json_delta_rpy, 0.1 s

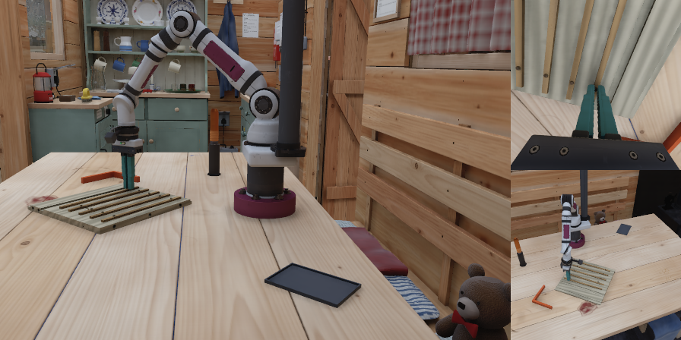R 385 -154 794, 0 0 -100, 86 -51 0, 5. Camera 188 1221 1149, -13 -97 -22, -99 12 2

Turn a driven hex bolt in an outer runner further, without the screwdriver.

{"arm": {"grip": 0.00}}
